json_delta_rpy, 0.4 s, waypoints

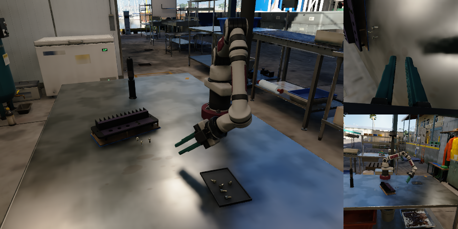R 296 296 50, 55 -53 -64, -29 59 -75, 17. Camera 518 965 480, -25 -88 -40, -96 29 -2

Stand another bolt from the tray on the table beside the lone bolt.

{"arm": {"position": {"x": -12.7, "y": 34.5, "z": 0.7}, "rotation": {"roll": 15.6, "pitch": -6.4, "yaw": -19.7}}}
